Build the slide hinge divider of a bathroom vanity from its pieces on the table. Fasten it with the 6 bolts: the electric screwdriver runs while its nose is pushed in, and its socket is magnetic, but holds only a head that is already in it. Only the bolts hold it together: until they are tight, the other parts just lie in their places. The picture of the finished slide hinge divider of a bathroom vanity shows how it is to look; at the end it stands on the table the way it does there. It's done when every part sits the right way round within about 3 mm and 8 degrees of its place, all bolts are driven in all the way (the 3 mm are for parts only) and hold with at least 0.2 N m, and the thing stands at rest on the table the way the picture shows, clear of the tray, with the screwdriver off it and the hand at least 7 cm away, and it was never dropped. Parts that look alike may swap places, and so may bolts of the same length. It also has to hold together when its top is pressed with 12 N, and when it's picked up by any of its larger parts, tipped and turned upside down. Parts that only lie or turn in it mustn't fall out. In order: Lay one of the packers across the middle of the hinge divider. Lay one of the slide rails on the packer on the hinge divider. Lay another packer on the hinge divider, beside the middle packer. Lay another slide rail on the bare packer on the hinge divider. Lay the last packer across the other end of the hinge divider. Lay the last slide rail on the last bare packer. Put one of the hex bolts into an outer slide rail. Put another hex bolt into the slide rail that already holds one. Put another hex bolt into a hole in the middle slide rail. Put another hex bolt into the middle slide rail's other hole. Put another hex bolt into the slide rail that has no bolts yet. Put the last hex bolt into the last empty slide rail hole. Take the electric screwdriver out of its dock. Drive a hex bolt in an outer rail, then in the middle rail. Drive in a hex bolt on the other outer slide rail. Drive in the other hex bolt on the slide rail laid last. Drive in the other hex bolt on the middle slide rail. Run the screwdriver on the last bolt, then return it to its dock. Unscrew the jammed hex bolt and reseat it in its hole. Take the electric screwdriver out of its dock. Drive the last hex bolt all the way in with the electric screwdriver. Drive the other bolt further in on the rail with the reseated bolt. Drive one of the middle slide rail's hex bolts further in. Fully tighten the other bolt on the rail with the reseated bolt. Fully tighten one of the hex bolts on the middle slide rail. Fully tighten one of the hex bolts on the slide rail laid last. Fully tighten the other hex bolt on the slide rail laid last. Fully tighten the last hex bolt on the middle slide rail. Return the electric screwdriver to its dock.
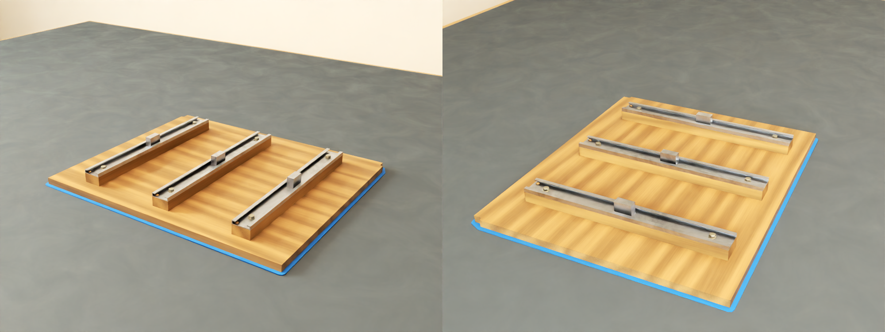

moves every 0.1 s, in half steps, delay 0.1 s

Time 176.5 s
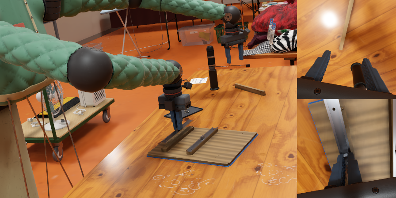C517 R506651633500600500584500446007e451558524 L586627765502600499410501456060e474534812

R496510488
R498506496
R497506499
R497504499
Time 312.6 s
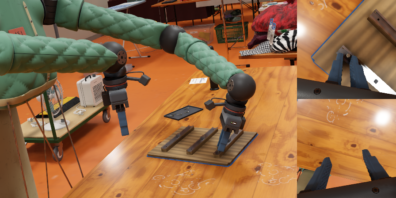C517 R466615551500600499513499401060e381521466 L537655584459591503505499600014e513576697

hold
hold
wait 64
L499486503
L498466505
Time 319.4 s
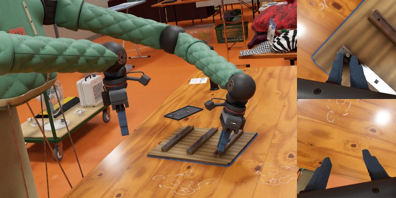C517 R466615551500600499513499401060e381521466 L537655584459591503505499600014e513576697

L497448508500496500512
L497444513501492502500
L497452524505484502500
L496470540509472504500e505490527
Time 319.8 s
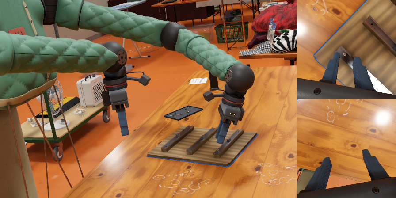C517 R466614551500600499513499401060e381521466 L537645586459591502501498600026e515572702

L494484550512466505500
L491492554513464507500
L491496554513466507500
L493498553515466508500
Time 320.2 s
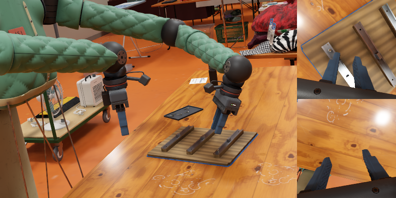C517 R466614551500600499513499401060e381521466 L535642595456590500479490597026e515571711

L492498551515466508500
L493500553515466508500
L493498553515466508500
L491498552515466508500e496500536
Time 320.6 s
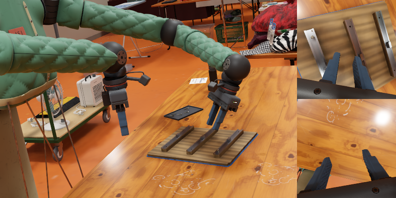C517 R466615551500600499513499401060e381521466 L534642607451587497453476585026e514572725

L491498554515466508500
L491496554517466507500
L491496554517466507500
L491498552516468510500
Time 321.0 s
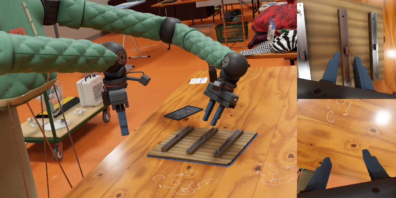C517 R466614551500600499513499401060e380521466 L532642617448585495437466570026e513571733

L491498554516468510500
L491498554518468509500
L491498554518468509500e491494531
L491498554518468509500
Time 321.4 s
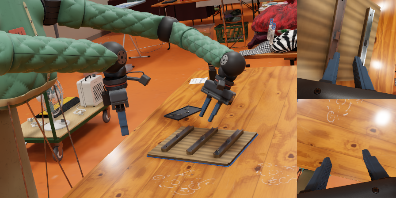C517 R466614552500600499513499401060e380521466 L530642628445583492425454548026e510571744

L493496553519468511500
L493498553519470511500
L492498551521470510500
L491500554521470510500
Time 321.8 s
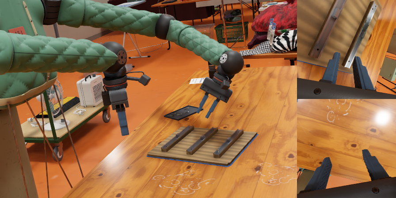C517 R466614552500600499513499401060e381521466 L528642640441580490420443519026e506569756

L492500551519470511500
L493498553522468511500
L492498551522470511500e492490524
L492498551522472511500
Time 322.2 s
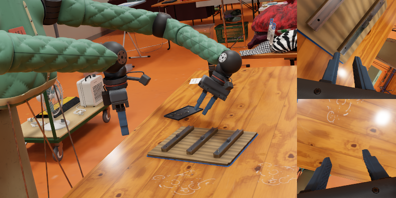C517 R466614552500600499513499401060e381521466 L527642650438577488423437494026e504568763

L493496553522472511500
L491498552522472511500
L491498552522472511500
L491496552522472511500
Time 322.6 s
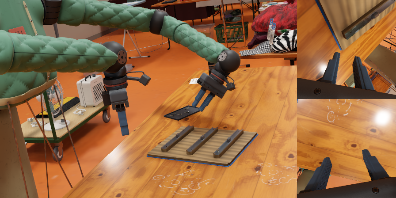C517 R466614552500600499513499401060e381521466 L525642662434574486434434465026e499564774

L492496551524472512500
L491498552524472512500
L491500549524474512500
L492500551524474512500e492488520
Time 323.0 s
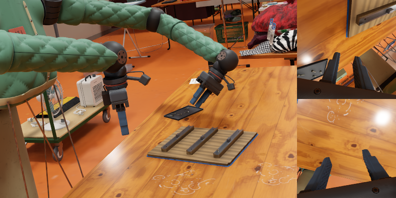C517 R466614552500600499513499401060e381521466 L524641671431571485447436444026e496563779

L493496548522474513500
L492496551524472512500
L491496549525474514500
L492496551525476514500
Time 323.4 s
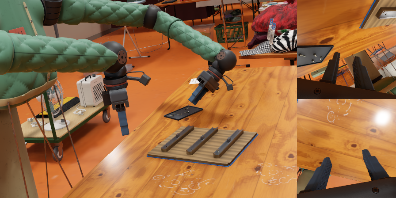C517 R466614552500600499513499401060e381521466 L522641682428567483467444424026e493559786

L493498553525476514500
L491498554527474513500
L490498550525476514500
L490498550526476516500
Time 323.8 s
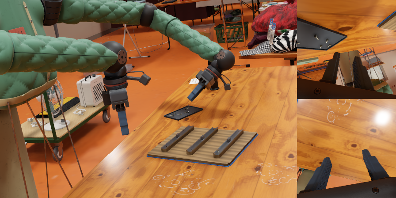C517 R466614552500600499513499401060e381521466 L521642693425563481487457410026e489557792

L492496547527478513500
L492494547527478513500e496488509
L491498549526478516500
L491504549528478515500
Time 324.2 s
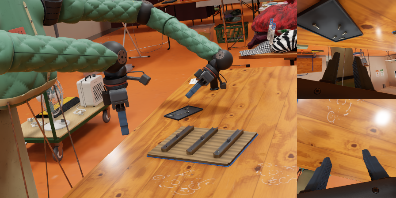C517 R466614552500600499513499401060e381521466 L520641705421558479510478403026e484553799

L491514545525480514500
L491526540522482513500
L492532529519486511500
L496530513512492505500
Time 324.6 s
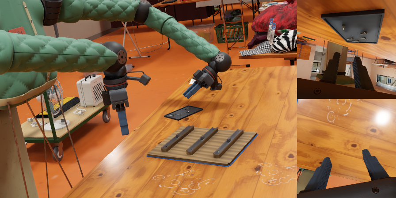C517 R466614552500600499513499401060e381521466 L518646714418553477525498403026e482554800

L496522502
L497516499
L498510501
L498508501
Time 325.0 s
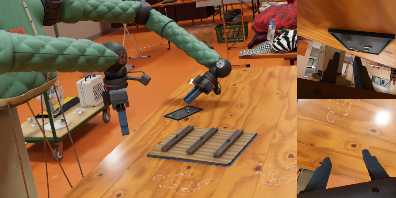C517 R466614552500600499513499401060e381521466 L518651715418553477527501404026e483556799

L497504499
hold
L497498499
hold
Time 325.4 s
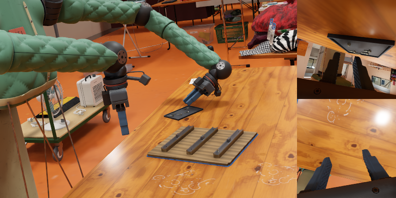C517 R466614552500600499513499401060e381521466 L518653715418553477527501404026e483556799

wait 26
L497496499500500500489
L498500501500498500500
L498504501500494500500
L499506503
L499506503
